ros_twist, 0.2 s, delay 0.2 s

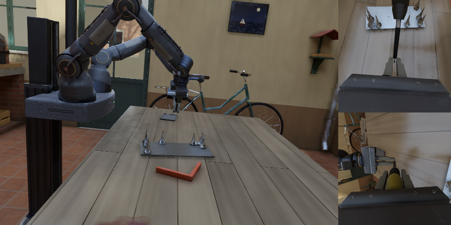R 518 -44 211, 0 71 -71, 16 -70 -70, 35. L 514 58 122, 0 -61 -79, -100 0 1, 9. Base. Camera 482 -1251 415, 0 97 -23, 100 2 9

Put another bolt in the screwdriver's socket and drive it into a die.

right_twist: {linear: {x: 0.110, y: -0.120, z: 0.080}, angular: {x: -0.57, y: -0.01, z: 0.00}}
right_gripper: {position: 0.000}
left_twist: {linear: {x: -0.021, y: 0.178, z: 0.056}, angular: {x: 0.20, y: 0.23, z: 0.32}}
left_gripper: {position: 0.009}
cmd_vel: {linear: {x: 0.000, y: 0.000}, angular: {z: 0.00}}
